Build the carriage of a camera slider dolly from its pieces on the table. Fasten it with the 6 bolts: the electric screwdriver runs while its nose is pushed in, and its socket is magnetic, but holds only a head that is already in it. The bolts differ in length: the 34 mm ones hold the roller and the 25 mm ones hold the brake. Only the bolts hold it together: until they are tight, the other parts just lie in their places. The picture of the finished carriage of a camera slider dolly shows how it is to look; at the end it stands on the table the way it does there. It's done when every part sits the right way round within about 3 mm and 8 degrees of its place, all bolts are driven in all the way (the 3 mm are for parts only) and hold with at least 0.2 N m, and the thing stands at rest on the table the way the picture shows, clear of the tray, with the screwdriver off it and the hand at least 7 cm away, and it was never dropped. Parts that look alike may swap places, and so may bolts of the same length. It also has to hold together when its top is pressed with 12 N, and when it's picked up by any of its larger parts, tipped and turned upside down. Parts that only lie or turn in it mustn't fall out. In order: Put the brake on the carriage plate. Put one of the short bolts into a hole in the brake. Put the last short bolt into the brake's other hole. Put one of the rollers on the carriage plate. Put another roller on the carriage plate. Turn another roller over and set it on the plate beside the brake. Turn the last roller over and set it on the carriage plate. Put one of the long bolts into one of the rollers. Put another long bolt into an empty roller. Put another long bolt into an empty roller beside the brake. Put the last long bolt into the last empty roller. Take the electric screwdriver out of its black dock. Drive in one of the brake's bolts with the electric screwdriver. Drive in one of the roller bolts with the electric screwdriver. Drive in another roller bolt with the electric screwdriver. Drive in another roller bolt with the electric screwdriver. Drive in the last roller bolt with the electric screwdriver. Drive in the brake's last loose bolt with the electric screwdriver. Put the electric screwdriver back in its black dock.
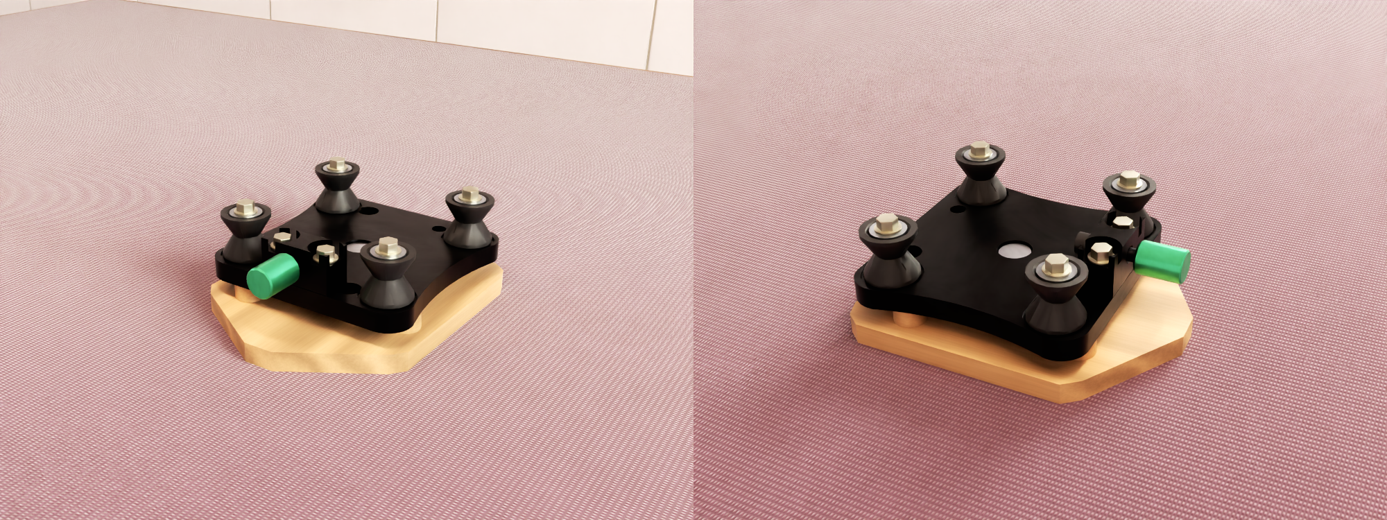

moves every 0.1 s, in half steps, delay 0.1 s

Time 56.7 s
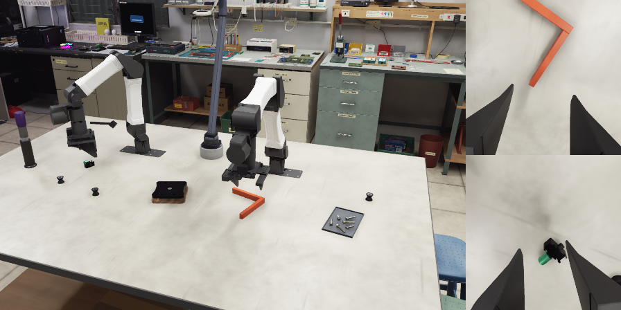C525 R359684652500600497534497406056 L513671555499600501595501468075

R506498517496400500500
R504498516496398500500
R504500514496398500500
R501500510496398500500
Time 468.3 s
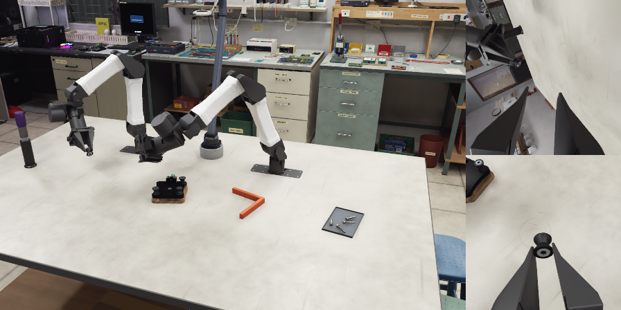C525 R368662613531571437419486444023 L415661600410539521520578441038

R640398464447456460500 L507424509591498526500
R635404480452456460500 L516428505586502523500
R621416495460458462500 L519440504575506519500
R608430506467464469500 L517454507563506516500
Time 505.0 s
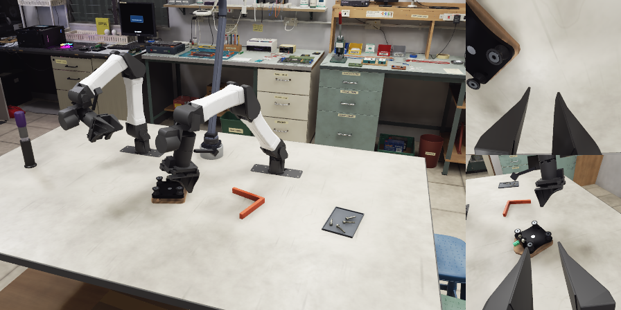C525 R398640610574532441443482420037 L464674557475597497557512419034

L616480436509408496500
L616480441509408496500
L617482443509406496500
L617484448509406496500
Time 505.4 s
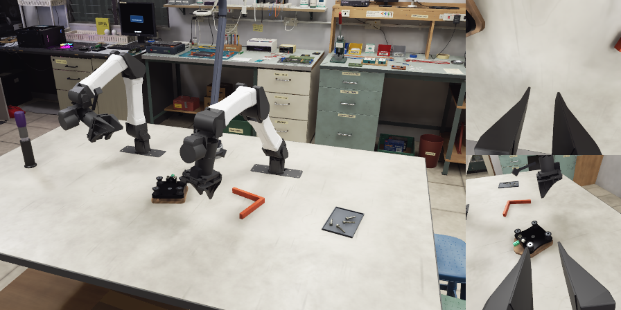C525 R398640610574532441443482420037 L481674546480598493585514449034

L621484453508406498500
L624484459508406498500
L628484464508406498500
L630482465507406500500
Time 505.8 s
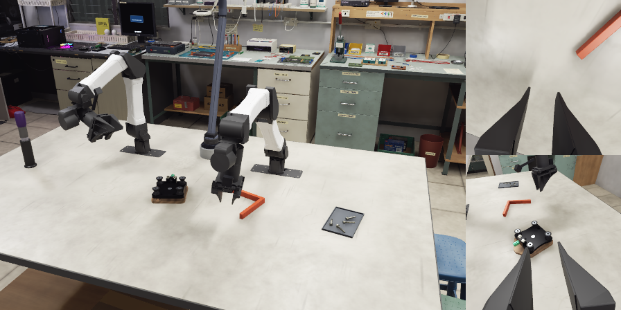C525 R398640610574532441443482420037 L498675538485598490598514489034

L629482469505408499500
L628484476505408499500
L628486483505408499500
L629486486505408499500
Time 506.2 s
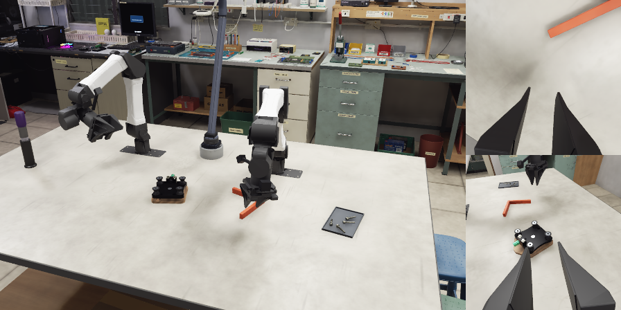C525 R398640610574532441443482420037 L517675533489599489594514530034

L633486488505406499500
L633484490505406499500
L635486496505406499500
L634486505505406499500
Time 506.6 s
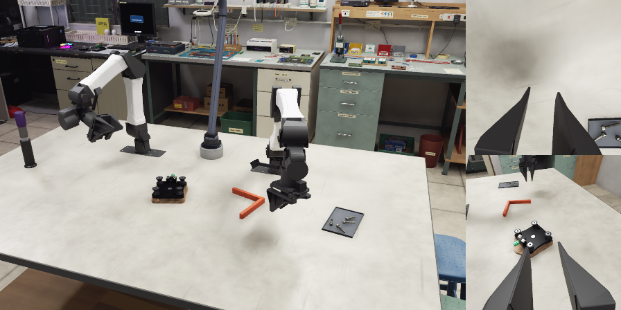C525 R398640610574532441443482420037 L536676530494599489574512566034

L634488516505408499500
L635490524505408499500
L636488529504408498500
L637486532504406498500
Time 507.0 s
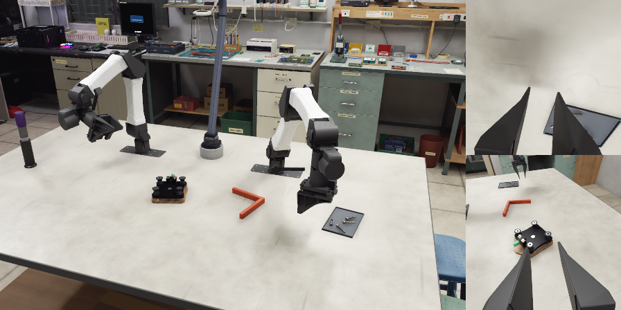C525 R398640610574532441443482420037 L553677531497600491546509588034

L636486536504406498500
L636486541502406497500
L635488547502410497500
L632490552500412496500
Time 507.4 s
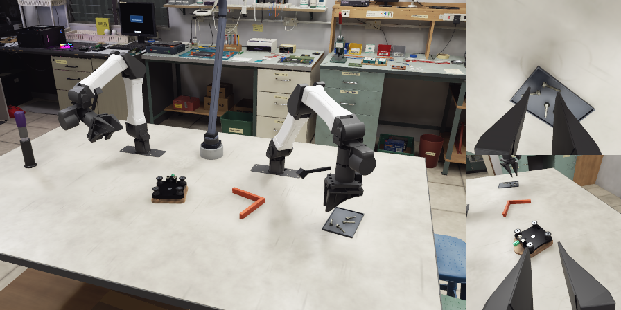C525 R398640610574533441443482420037 L576677536500600494501506600034

L625494548499422495500
L615500542497432494500
L592508533495446492500
L565516527497462494500
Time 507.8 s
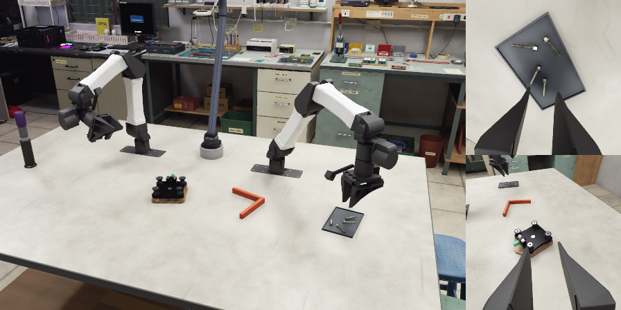C525 R398640610574533440443482420037 L591678543502600497469504595034

L539518521498474496500
L521512512
L511502504
L507496500
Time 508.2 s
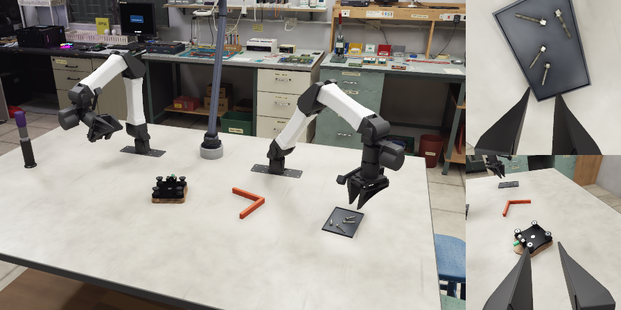C525 R398640610574533440443482420037 L598683547502600498455503589034

hold
hold
hold
hold
hold
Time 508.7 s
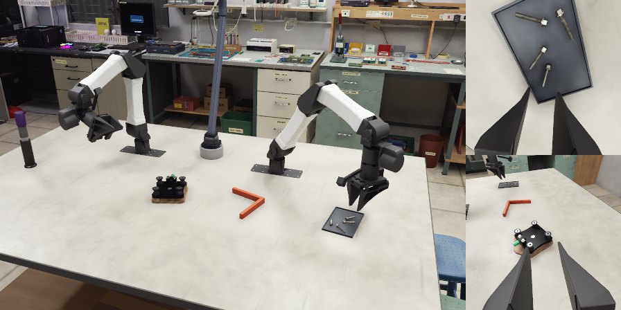C525 R398640610574533440443482420037 L599684547502600498455503589034

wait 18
L505486499496496495494
L506498494496500495500
L506512490496502495494
L503534490499504497500
L499554497501506498494
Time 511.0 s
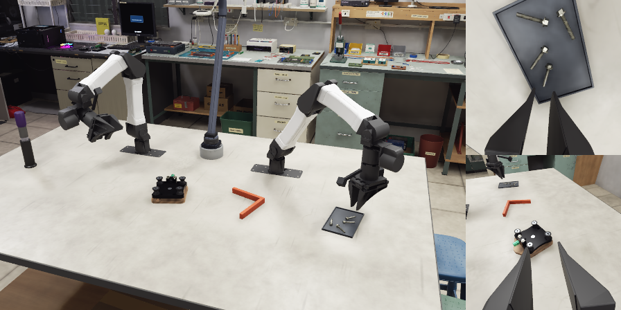C525 R398640610573533440443482420037 L599684547503600497455504589022

L495568501504506500500
L491574507508506502497
L490570508
L491560507506506501500
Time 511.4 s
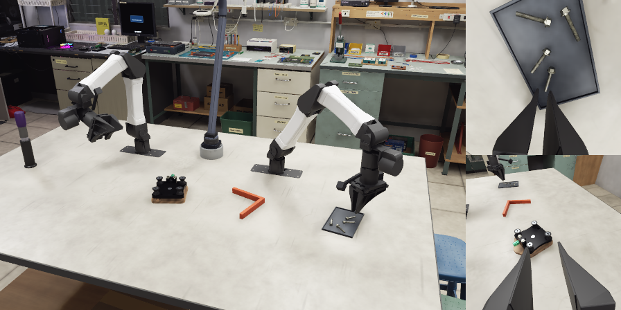C525 R398640610573533440443482420037 L599689546503600497455504589013

L491548507506506501500
L492538505
hold
hold
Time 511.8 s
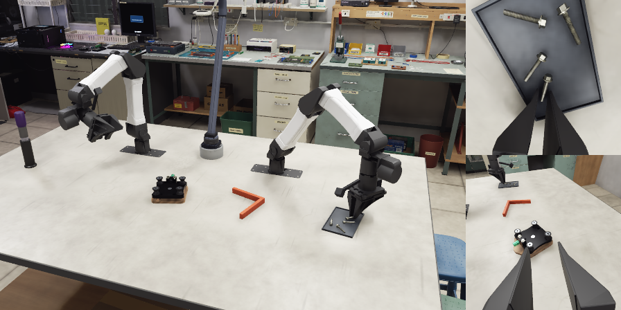C525 R398640610573533440443482420037 L598694547502600498456503590013

L492526505504504500496
hold
L494526503504504500497
hold
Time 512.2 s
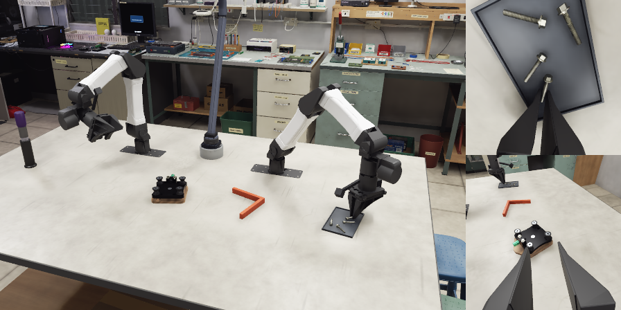C525 R398640610573533440443482420037 L598694547502600498456503590008

L492526505504504500497
hold
hold
L492526505504504500504
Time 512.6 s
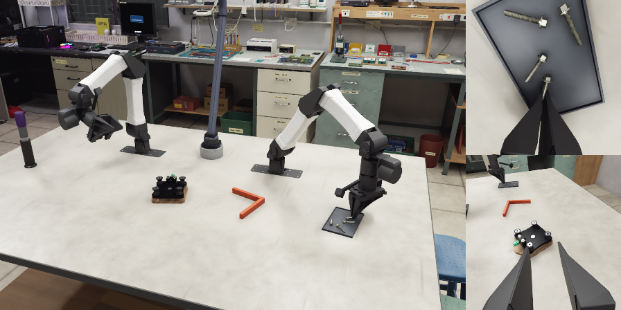C525 R398640610573533440443482420037 L598694547502600498456503590004

hold
hold
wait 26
R498506499500498504494 L495514504
R500512496495492516500 L498484499500502500500
